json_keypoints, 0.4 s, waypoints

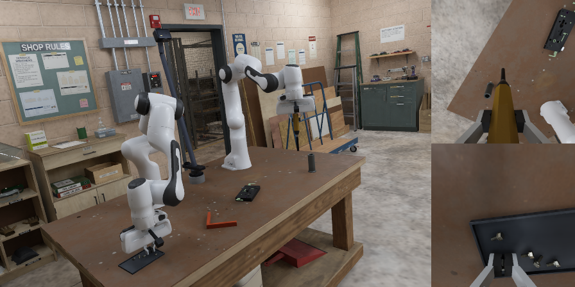R 480 -651 16, 0 0 -100, -5 -100 0, 3. L 591 262 363, -1 0 -100, -80 -59 0, 28. Camera 1510 -1163 643, -73 66 -21, 69 72 -13
{"right": {"points": [480.0, -650.9, 136.1, 480.3, -639.4, 16.1, 479.1, -662.7, 16.1]}, "left": {"points": [592.2, 261.3, 482.7, 571.9, 247.6, 362.8, 610.5, 276.1, 362.6]}}

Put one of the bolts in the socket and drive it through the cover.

{"right": {"points": [482.6, -634.4, 171.8, 481.2, -611.2, 53.3, 477.8, -636.3, 51.2]}, "left": {"points": [587.6, 118.7, 489.3, 578.6, 112.7, 369.4, 594.8, 124.6, 369.2]}}
